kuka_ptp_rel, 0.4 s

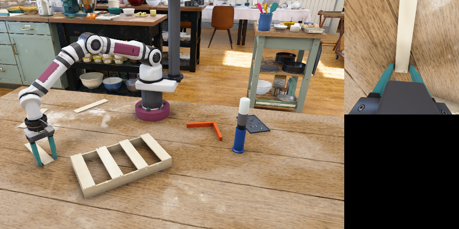R joints 30 64 61 -18 64 72, 457 -267 774, 0 0 -100, -86 50 0, 46. Camera 1113 360 1376, -86 -20 -47, -23 97 0

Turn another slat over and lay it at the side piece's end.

PTP_REL {A1 6.44, A2 0.95, A3 -2.29, A4 -0.55, A5 1.64, A6 -6.95}
